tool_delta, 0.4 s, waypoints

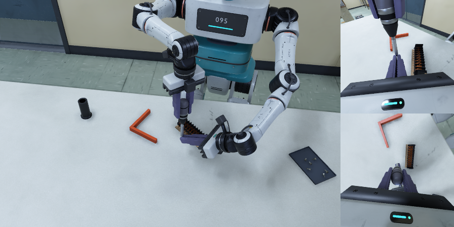R 44 758 775, 0 100 0, 86 0 51, 35. L 55 891 766, -70 51 50, 58 0 81, 3. Base. Camera 961, 0 70 71, 100 0 0

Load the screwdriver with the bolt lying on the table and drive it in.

R500500499500500500490 L500500500500500500540
